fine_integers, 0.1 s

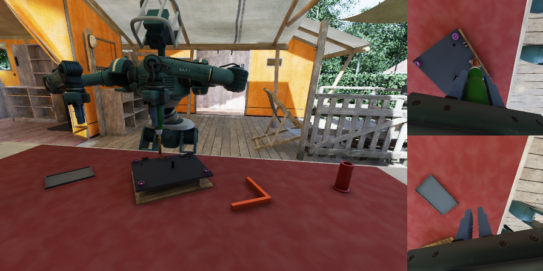R 351 -260 183, 0 1 -100, -94 -34 -1, 12. L 388 93 201, 0 1 -100, -97 25 0, 34. Base. Camera 1069 346 370, -95 -11 -30, -12 99 2
35138,-26033,18292,-25660,17935,94,1168,38823,9294,20100,-19126,24809,147,3404,0,0,0

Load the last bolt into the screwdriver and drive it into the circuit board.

35131,-26032,18301,-25658,17934,91,1168,38824,9290,19908,-19124,24806,137,3,-5,12,0
